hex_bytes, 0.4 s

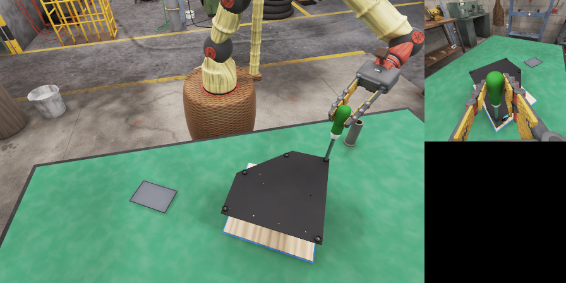R 333 465 553, -69 47 -54, -62 -1 78, 35. Base. Camera 776, -4 70 71, 100 6 0

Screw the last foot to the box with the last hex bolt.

7DA7FE817800800800CDE800800800
